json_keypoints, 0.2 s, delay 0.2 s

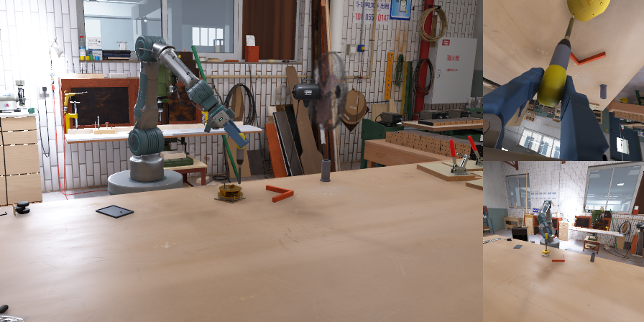R 496 266 226, 34 57 -75, -87 49 -2, 34. Base. Camera 2052 -472 534, -88 41 -22, 42 91 1
{"arm": {"points": [455.5, 197.3, 315.1, 519.5, 253.1, 226.2, 472.6, 279.3, 225.1]}, "base": [0.0, 0.0, 0.000]}

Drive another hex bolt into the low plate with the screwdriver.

{"arm": {"points": [455.7, 197.8, 305.6, 505.1, 261.6, 216.3, 487.6, 271.4, 215.9]}}
